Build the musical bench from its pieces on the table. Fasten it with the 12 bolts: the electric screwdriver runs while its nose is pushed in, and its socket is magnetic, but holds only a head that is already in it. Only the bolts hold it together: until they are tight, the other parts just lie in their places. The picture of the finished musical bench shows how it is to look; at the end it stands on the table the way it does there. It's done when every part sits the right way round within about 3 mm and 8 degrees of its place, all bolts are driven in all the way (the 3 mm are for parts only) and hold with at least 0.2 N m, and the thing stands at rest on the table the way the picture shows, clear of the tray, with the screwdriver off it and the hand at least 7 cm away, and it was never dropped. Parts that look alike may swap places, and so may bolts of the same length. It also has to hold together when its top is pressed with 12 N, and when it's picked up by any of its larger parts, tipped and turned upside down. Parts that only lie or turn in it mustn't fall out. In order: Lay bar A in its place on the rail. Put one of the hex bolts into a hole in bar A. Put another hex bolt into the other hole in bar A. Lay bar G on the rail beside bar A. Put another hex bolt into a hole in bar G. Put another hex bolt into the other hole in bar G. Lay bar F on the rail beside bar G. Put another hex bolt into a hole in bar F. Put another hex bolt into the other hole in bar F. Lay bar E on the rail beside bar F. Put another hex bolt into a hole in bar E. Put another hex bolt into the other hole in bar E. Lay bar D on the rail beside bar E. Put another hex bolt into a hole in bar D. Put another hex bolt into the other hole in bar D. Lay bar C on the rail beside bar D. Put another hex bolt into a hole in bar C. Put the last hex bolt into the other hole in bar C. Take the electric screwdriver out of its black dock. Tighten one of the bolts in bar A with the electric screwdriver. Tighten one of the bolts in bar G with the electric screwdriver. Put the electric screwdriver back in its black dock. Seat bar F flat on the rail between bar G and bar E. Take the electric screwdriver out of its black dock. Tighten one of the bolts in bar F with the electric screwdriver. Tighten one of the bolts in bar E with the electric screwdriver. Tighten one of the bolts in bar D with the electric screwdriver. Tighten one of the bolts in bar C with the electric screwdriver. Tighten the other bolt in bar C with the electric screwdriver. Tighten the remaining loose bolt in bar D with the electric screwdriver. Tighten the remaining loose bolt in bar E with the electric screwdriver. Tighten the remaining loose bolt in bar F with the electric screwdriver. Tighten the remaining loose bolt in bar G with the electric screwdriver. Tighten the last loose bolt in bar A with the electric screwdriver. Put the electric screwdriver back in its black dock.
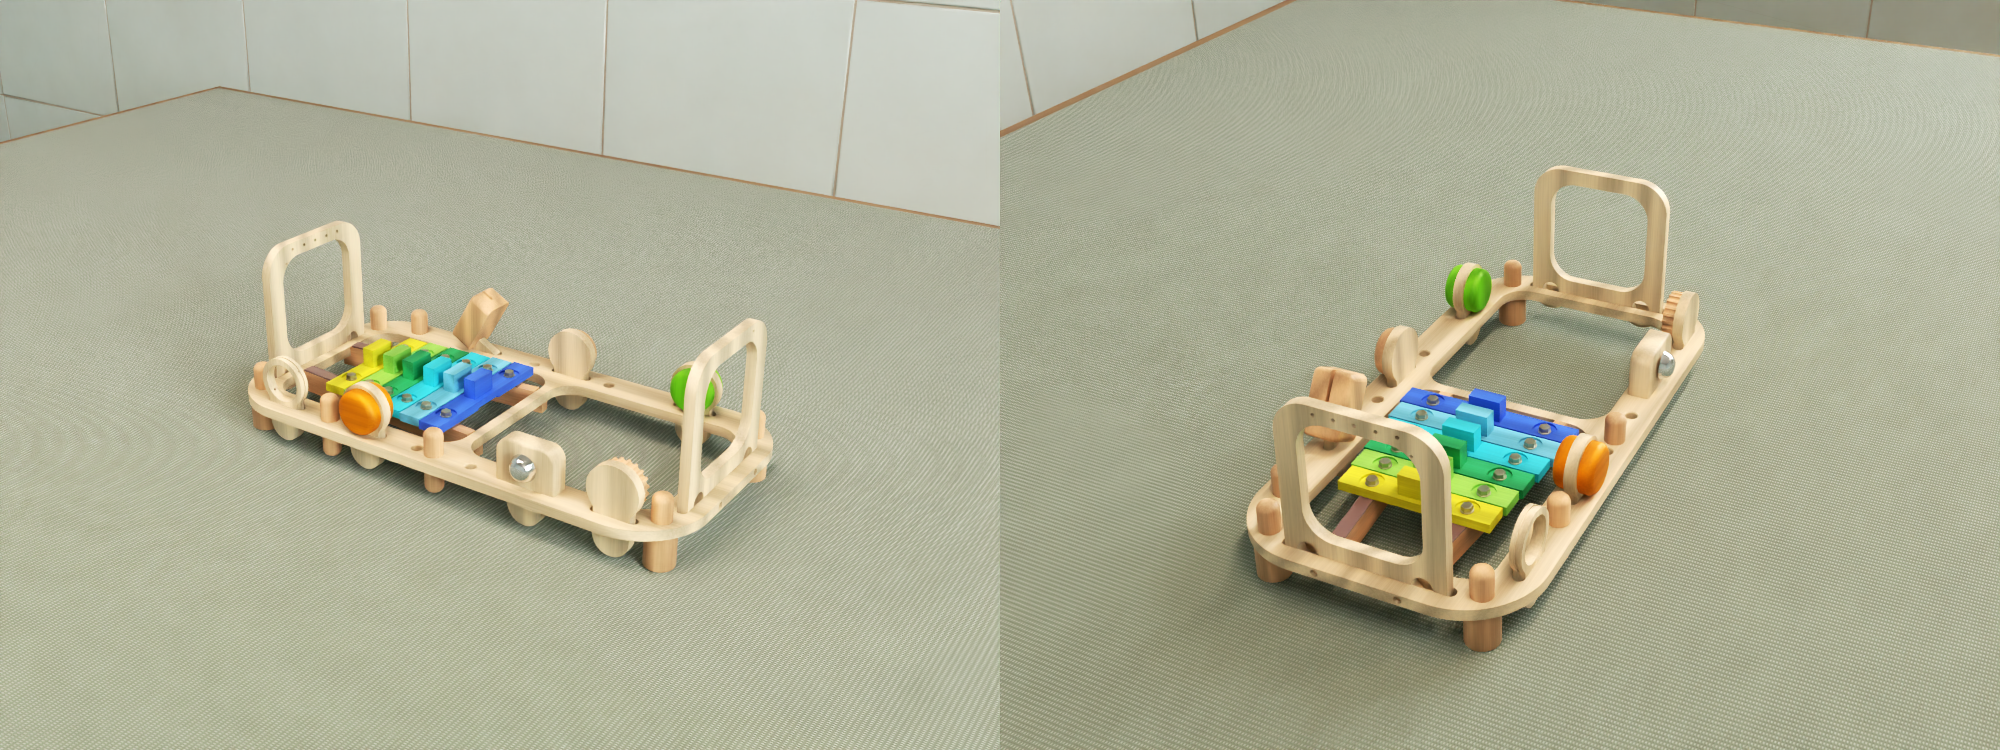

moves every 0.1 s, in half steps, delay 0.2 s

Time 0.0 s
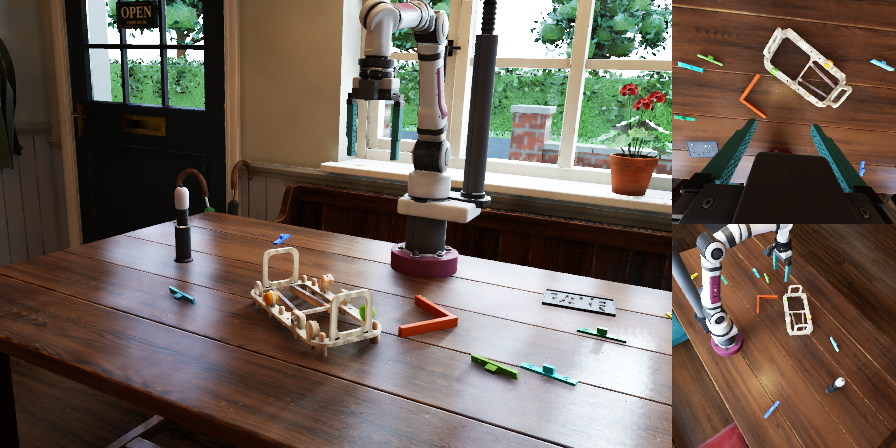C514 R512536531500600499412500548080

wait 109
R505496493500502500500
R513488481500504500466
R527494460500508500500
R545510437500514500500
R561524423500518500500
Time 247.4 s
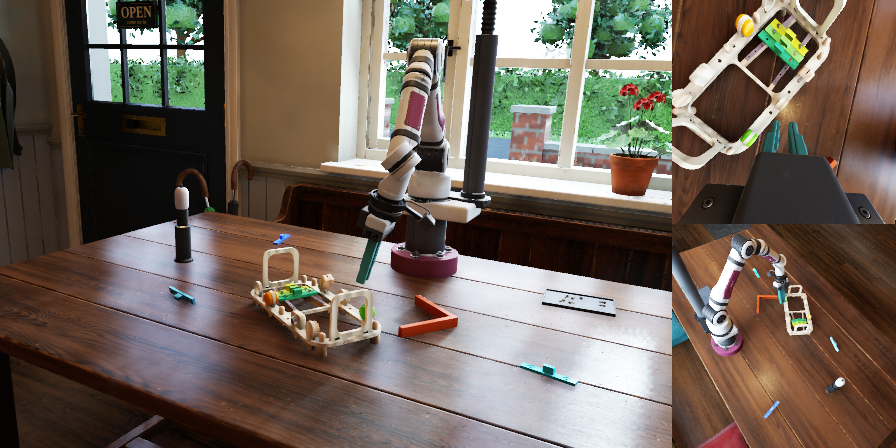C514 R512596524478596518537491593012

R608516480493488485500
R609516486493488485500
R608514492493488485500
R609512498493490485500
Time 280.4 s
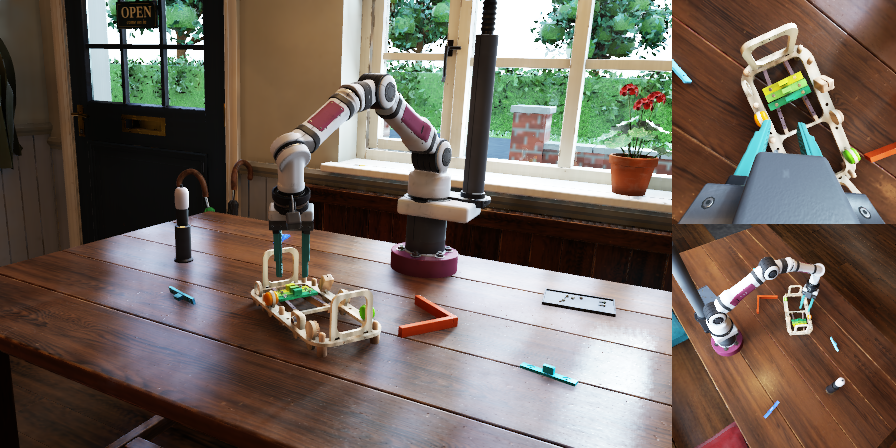C514 R477592520500597524599498510046

R542484453497464494500
R544484453497464494500
R544484455497464493500
R547484457497464493500
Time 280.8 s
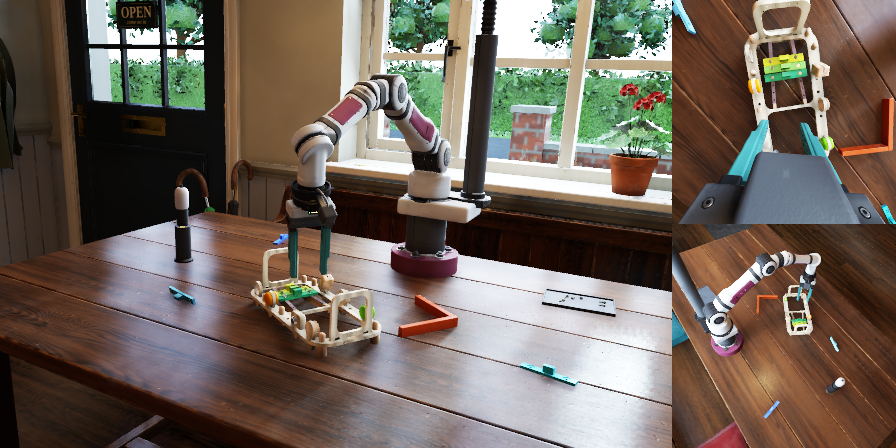C514 R484589511498597522594495533046

R547486459495464493500
R549488460497464494500
R549490460497464494500
R551494460497464494500
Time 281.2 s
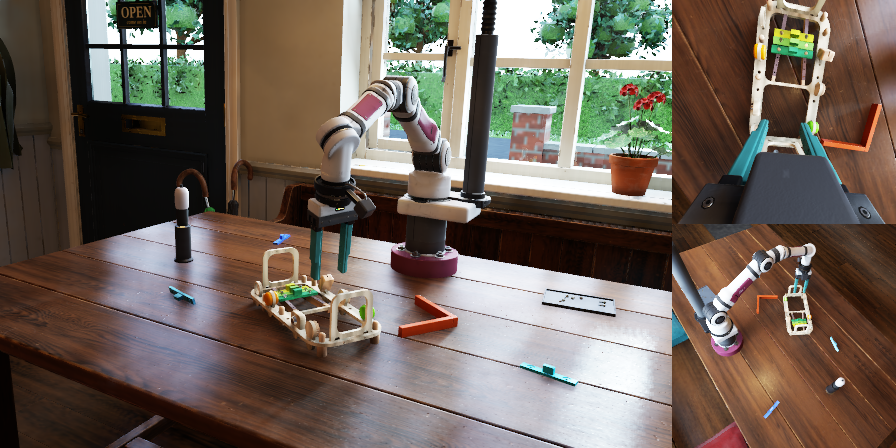C514 R494585502497598519581492557046

R554498461497464493500
R554504463497464494500
R555510465497464494500
R555512467497464494500
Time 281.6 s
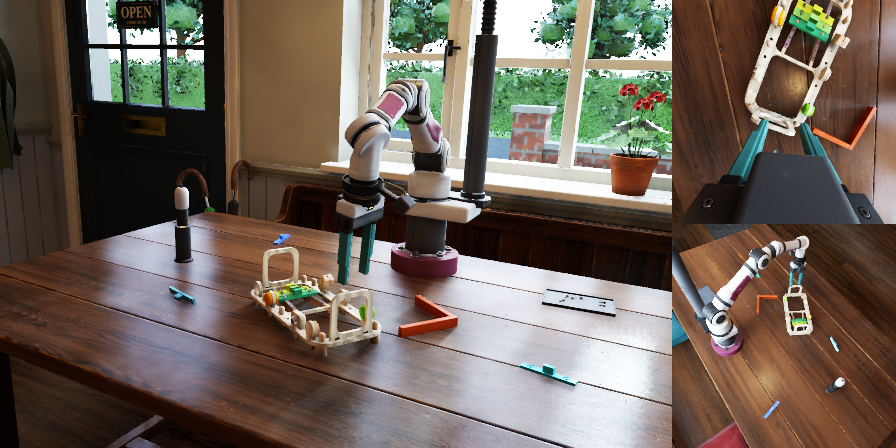C514 R507584492496599516560490579046

R557514467497464494500
R560514470497462494500
R560516472497462494500
R558518475497464494500
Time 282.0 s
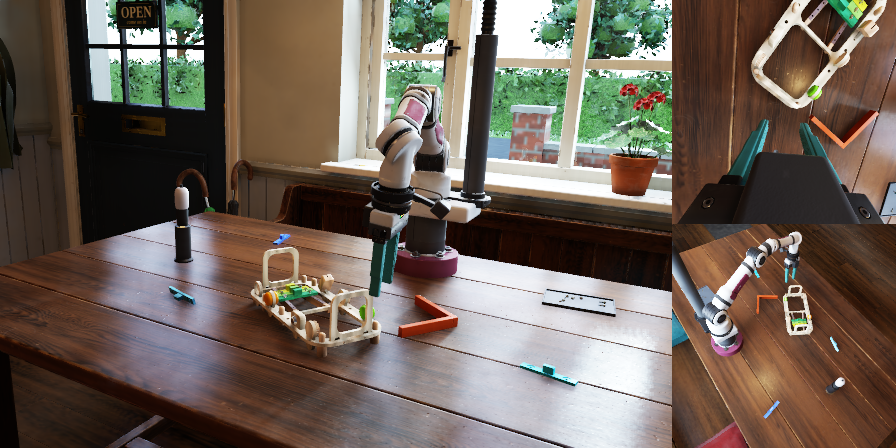C514 R519586485495599513536490593046

R561518476497464494500
R563520476497464494500
R563520476497464494500
R563520478497462494500
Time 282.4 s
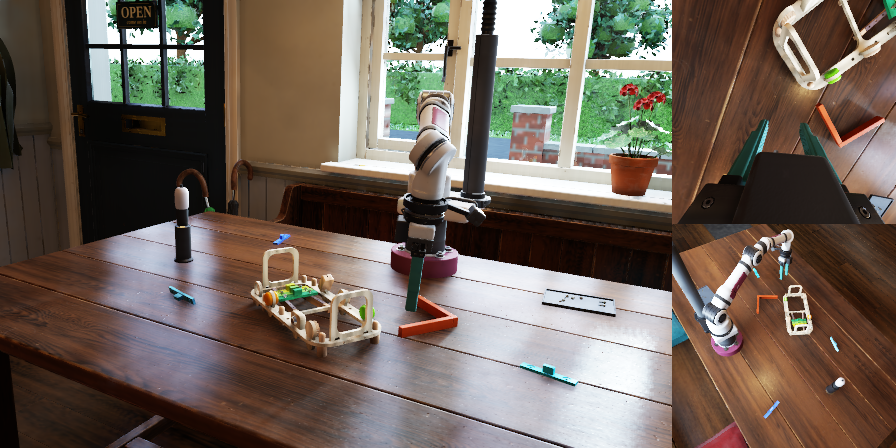C514 R531590480495599510510491599046

R565520478497462494500
R568520481497464496500
R568518485497464496500
R569518487497464494500
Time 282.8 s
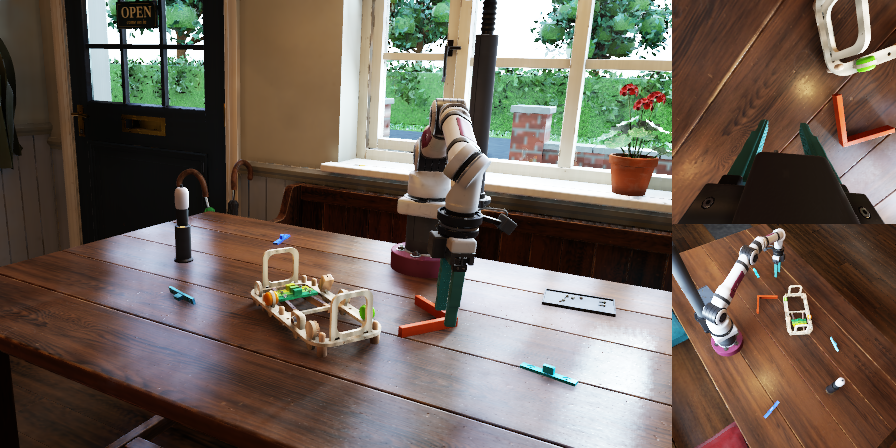C514 R545595475496600507482492598046

R569518487497464494500
R571518489497462496500
R570520493497462496500
R568518495497464494500
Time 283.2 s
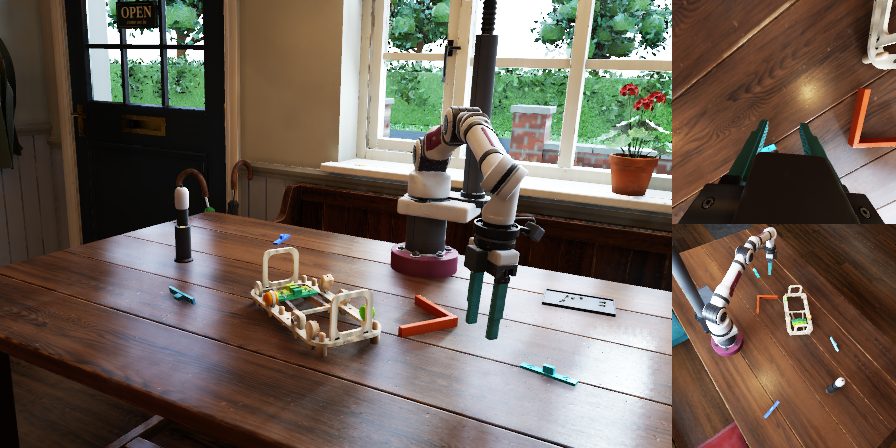C514 R560599473497600505456494590046

R567518498497464494500
R567516500497464496500
R563518500497466496500
R549522501497474496500
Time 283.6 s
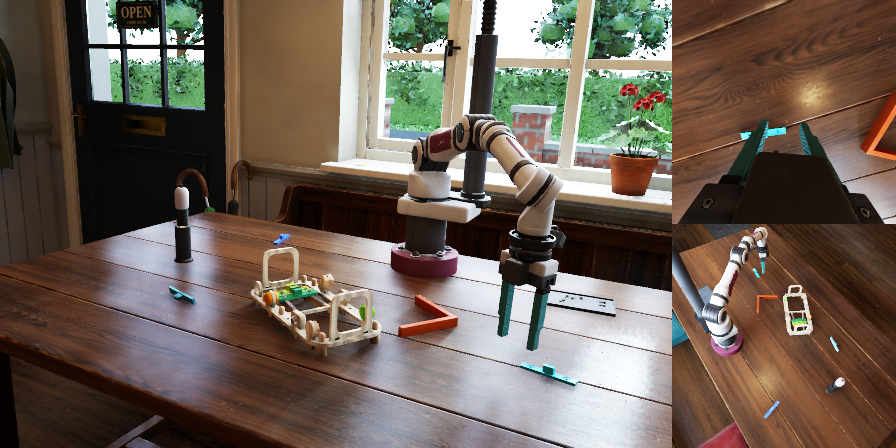C514 R575602472498600502434497575046

R531526500498484498500
R514520499498492498500
hold
hold
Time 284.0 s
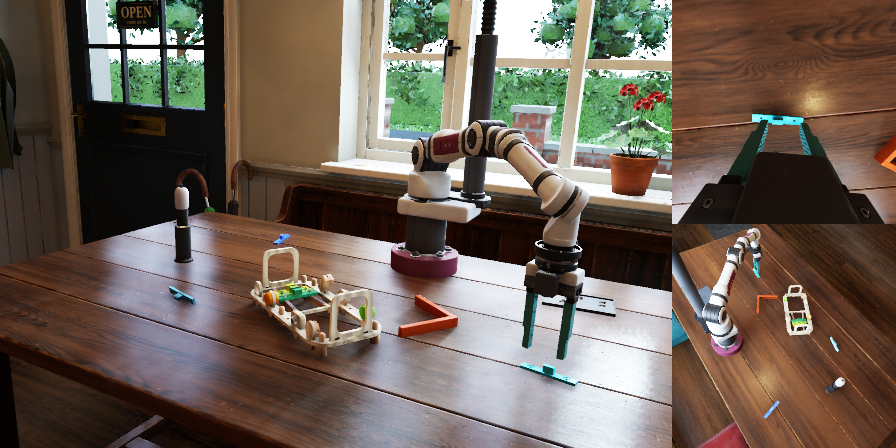C514 R583607472499600500422499563046

R500500500
hold
hold
hold
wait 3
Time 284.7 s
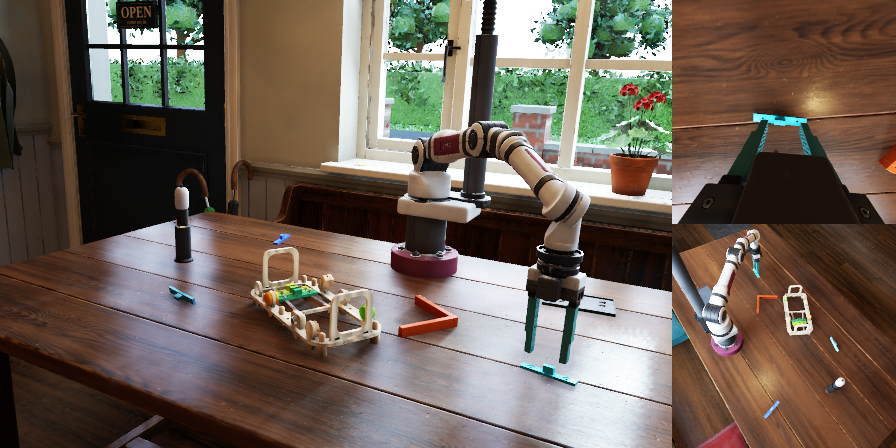C514 R584608472500600500422500562046

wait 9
R500500500500500500484
R504506499502502500500
R509518496
R509522496500502500500
R506522497
R502518498
R502518498500502500482
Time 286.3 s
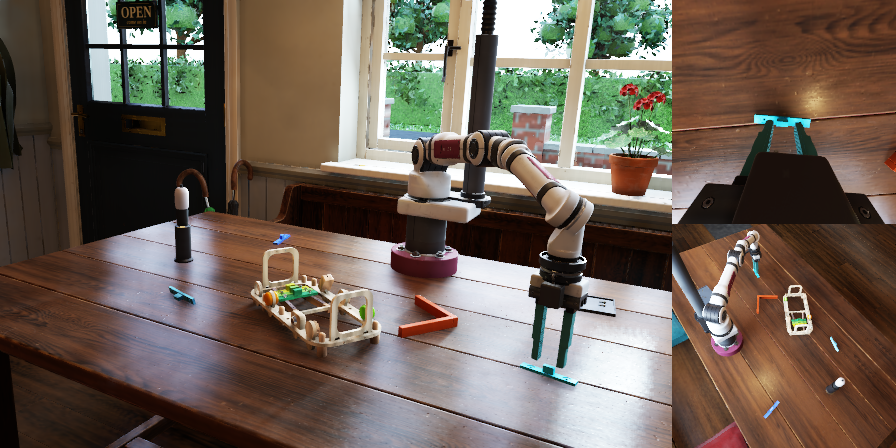C514 R585611472500600501422499563030

R500512500
R500506500
hold
hold
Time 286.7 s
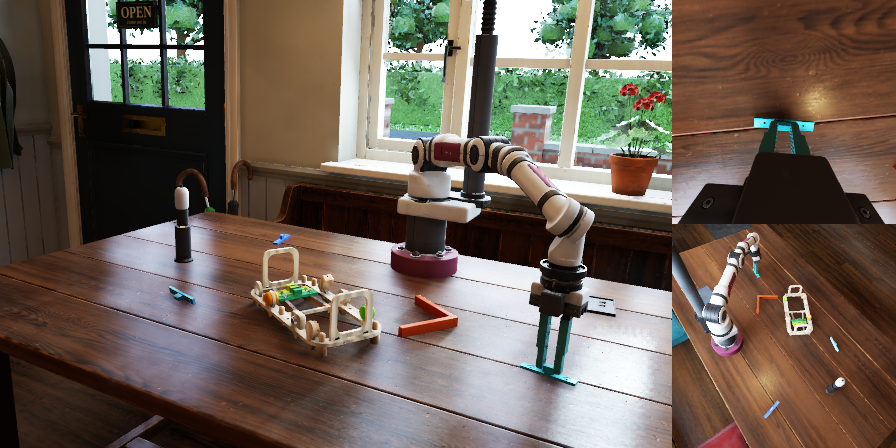C514 R586613472500600501423499564017

R500506500500500500490
hold
hold
hold
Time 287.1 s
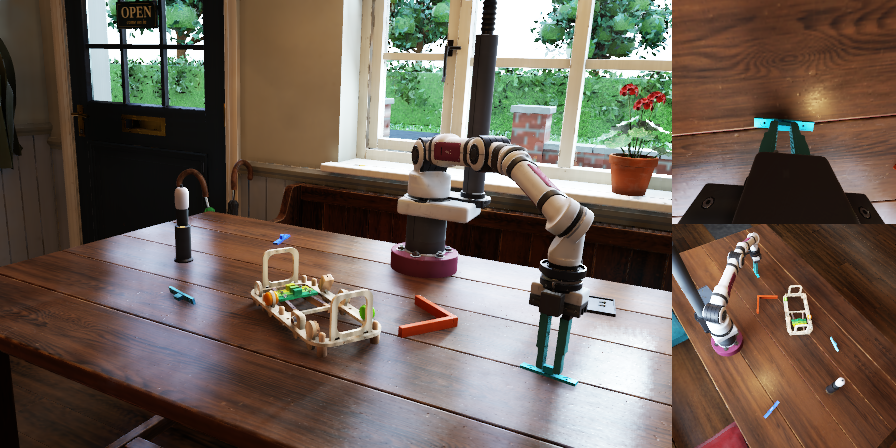C514 R586613472500600501423499564017

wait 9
R500504500
R500486500
R496466501
R471450497500510500500
R438448495500524500500
R416454497500532500500
R407464501500536502500
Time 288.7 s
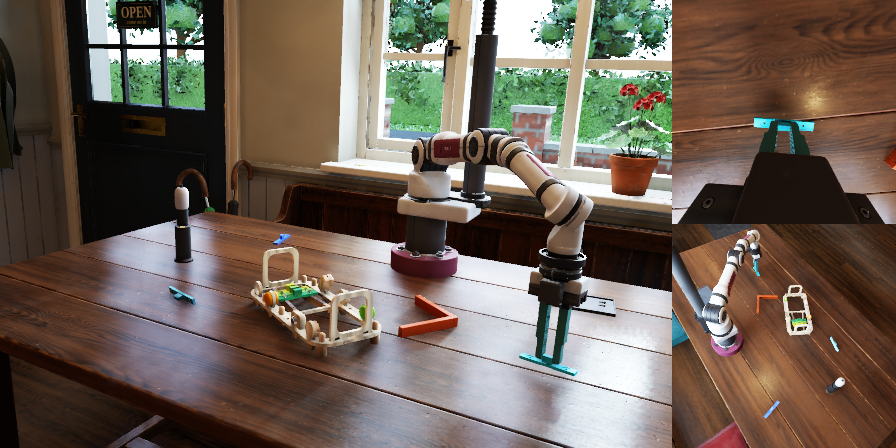C514 R581606471500600500426500568017

R406470508500538502500
R407470513502538502500
R409470515502538502500
R410470517502538502500
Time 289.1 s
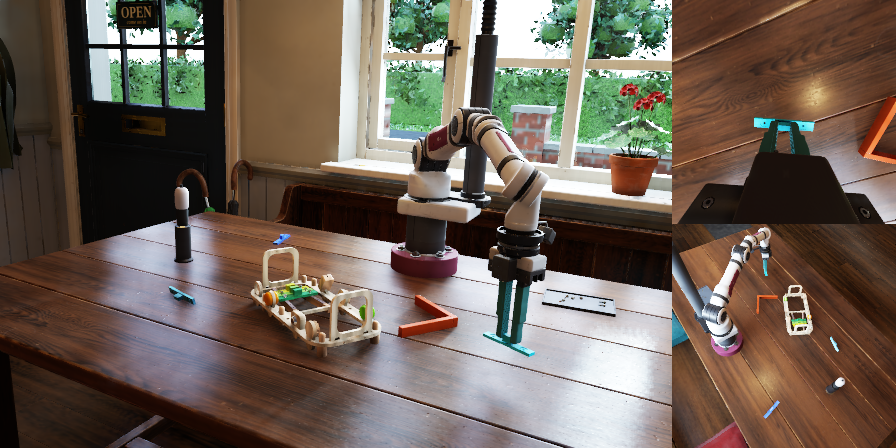C514 R562598472500600500447500585017

R408468521500538502500
R409468525500538502500
R412470531500538502500
R413470535500536502500
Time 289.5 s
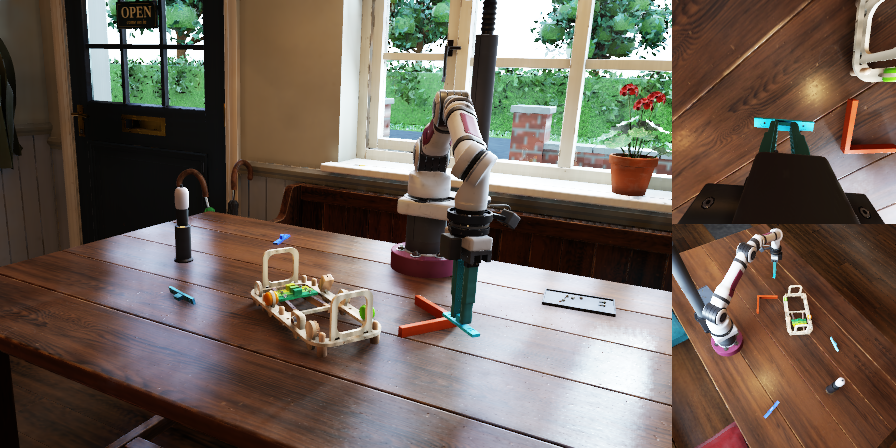C514 R545593475500600500469500595017

R415470536500536500500
R418472538502538500500
R420476541502538502500
R425484545502538502500
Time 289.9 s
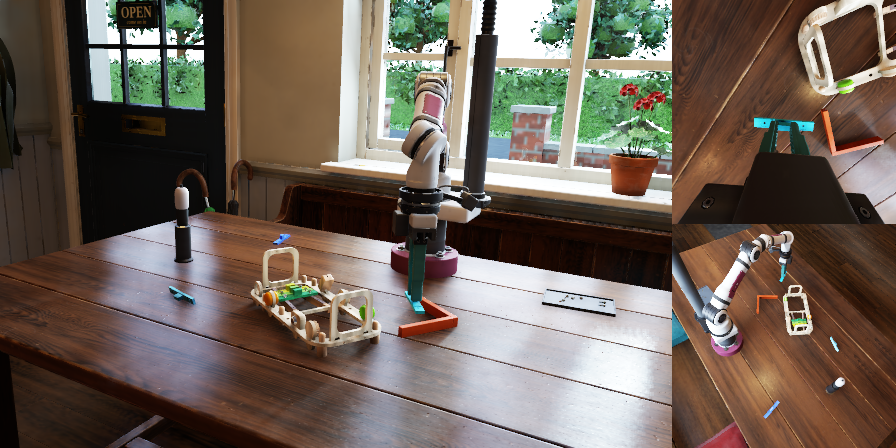C514 R527586482500600499495501600017

R428492550502538502500
R431498554502538502500
R435502555500536500500
R437506557500536500500
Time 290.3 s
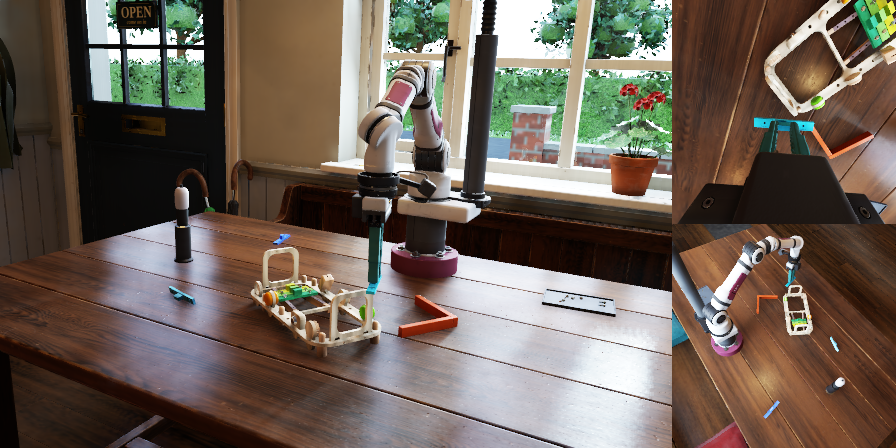C514 R511583491501600500523500597017

R438508560502538502500
R442512562502538502500
R447516563500538500500
R449518566500538500500
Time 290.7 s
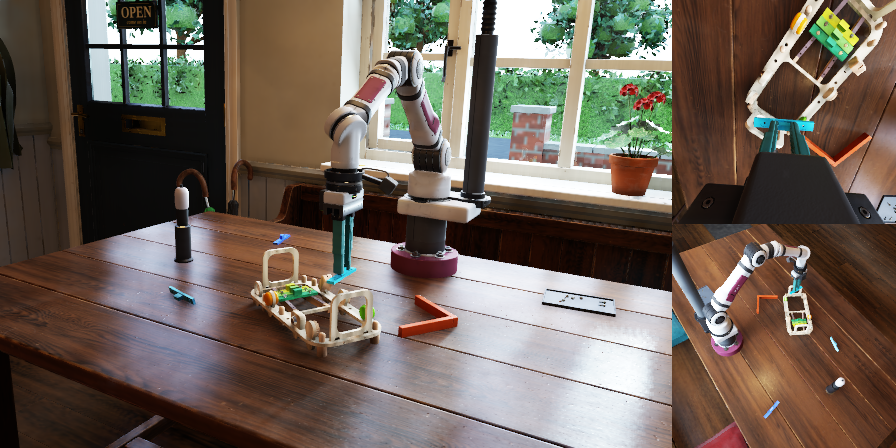C514 R497583503501600500549500587017

R452520568502538502500
R456522567502536502500
R462532566502536502500
R469546563502534500500
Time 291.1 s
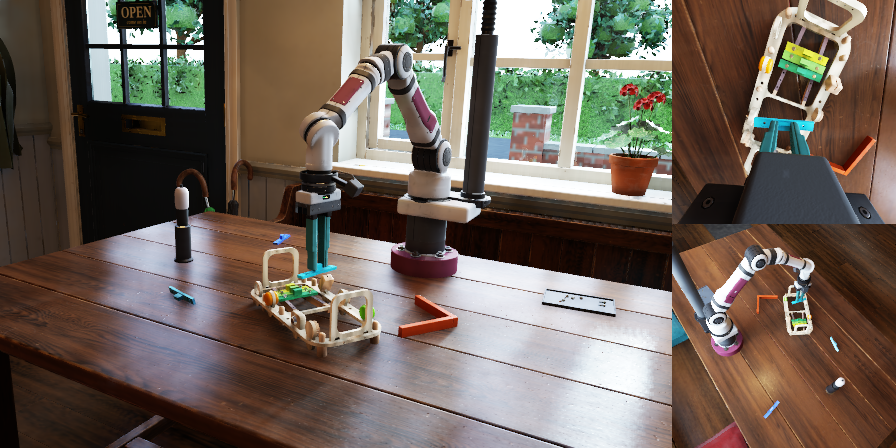C514 R485588519501600499573500568017

R482556544500522500500
R492560522
R499548506500502502500
R500532500
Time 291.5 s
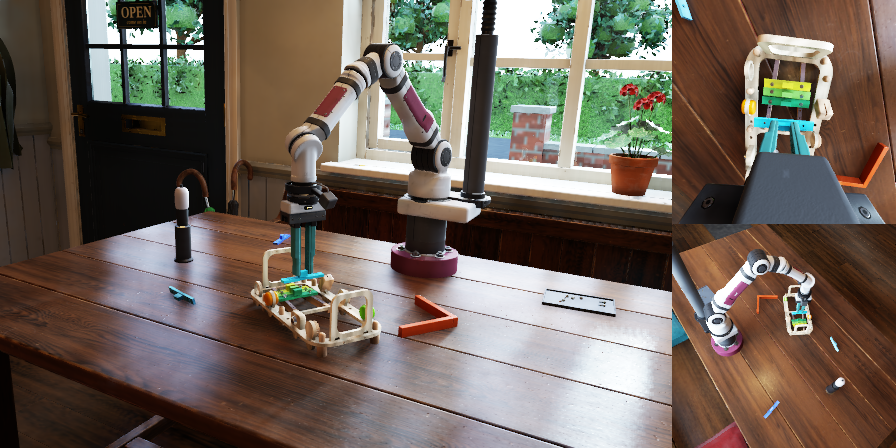C514 R479596529501600499585499553017

R500516498
hold
hold
hold
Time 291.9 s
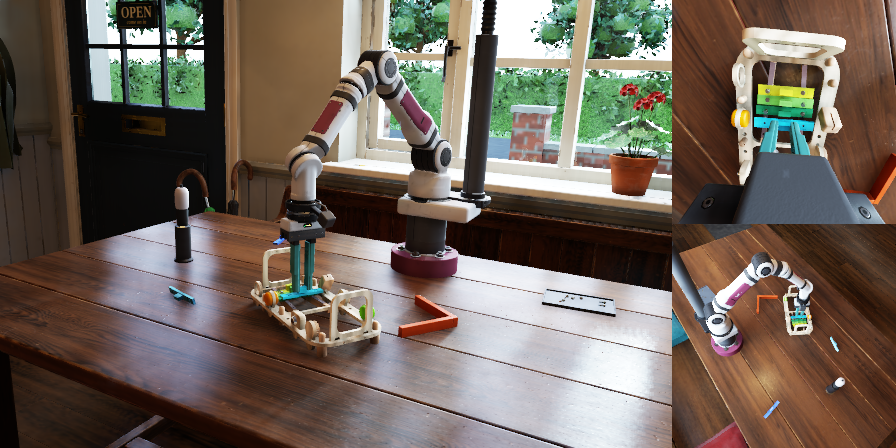C514 R479604530500600499585500552017

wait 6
R498500500502500502500
R496502503505500503500
R498506502505500503500
R500506502505500503500
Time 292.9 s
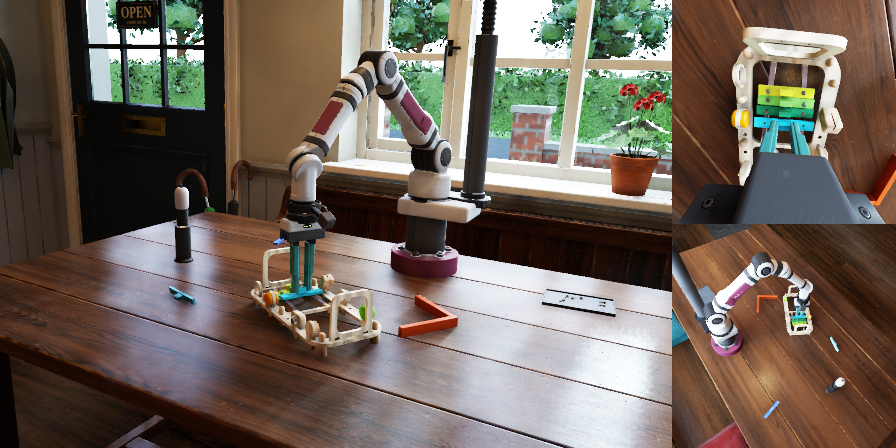C514 R479604530499600501585500552017

R500506500505500503500
R500506500504500501500
hold
hold
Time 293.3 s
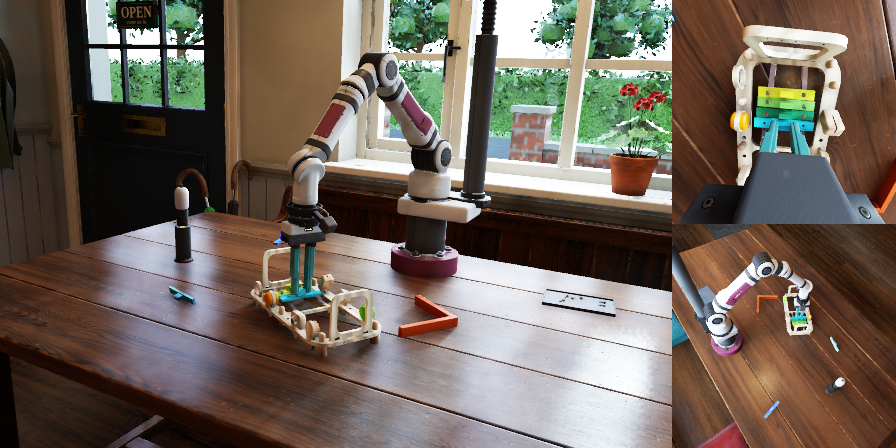C514 R479605530498600504586500552017

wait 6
R500502500
R500506500
R500506500
R500504500
hold
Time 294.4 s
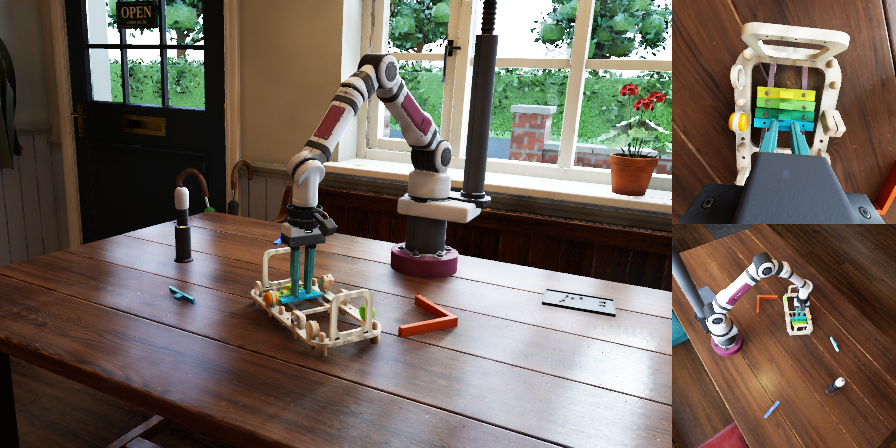C514 R479606530498600504586500552017

hold
hold
hold
hold
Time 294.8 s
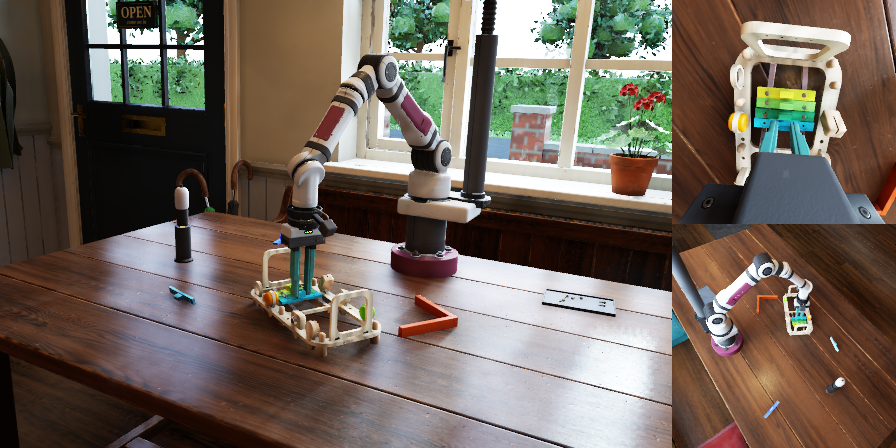C514 R479606530498600504586500552017

hold
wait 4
R500502500500500500515
R500502500500500500506
hold
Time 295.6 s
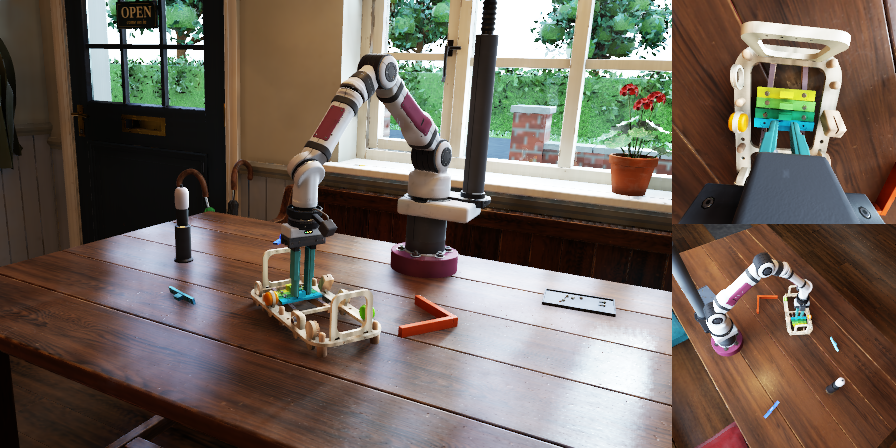C514 R479606530498600504586500552017

hold
R500498500
hold
hold
